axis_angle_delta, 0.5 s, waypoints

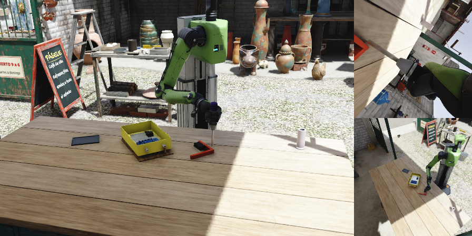R 564 -347 945, 78 -62 -10, 61 78 -11, 0, tips 36 63 103, 20 35 71, 6 34 70, -9 30 66. Base. Camera 1873 -1265 1590, -81 45 -37, 50 87 -3

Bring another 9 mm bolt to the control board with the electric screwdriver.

position: -0.2 0.0 0.0; rotation: 0.49 0.78 0.40 0.6; thumb: -0.1 0.3 -0.1; index: 0.2 1.1 -1.4; middle: 0.0 0.9 -1.2; ring: -0.1 1.1 -1.4
base: 0.0 0.0 0.0
